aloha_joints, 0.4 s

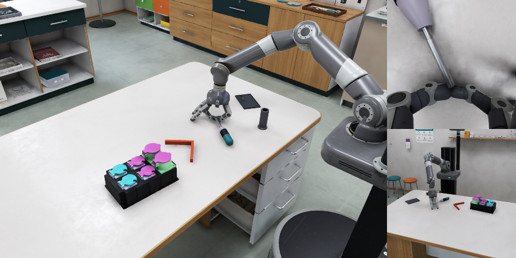R joints 18 61 40 78 -57 64 -20, 718 82 2, 2 6 -100, 85 53 5, 0, tips 0 -11 155, 30 115 165, 0 6 157, -30 116 164. Torso joints 680. Base. Camera -129 1197 915, 55 -61 -57, -74 -67 1
[0.320, 1.059, 0.704, 1.359, -0.993, 1.109, -0.354, 0.00, 0.000, -0.011, 0.155, 0.030, 0.115, 0.165, 0.000, 0.006, 0.157, -0.030, 0.116, 0.164, 0.680, 0.000, 0.000, 0.000]

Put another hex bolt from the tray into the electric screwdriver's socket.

[0.318, 1.059, 0.703, 1.356, -0.992, 1.116, -0.359, 0.00, 0.000, -0.011, 0.156, 0.030, 0.108, 0.169, 0.000, 0.007, 0.159, -0.030, 0.108, 0.169, 0.680, 0.000, 0.000, 0.000]
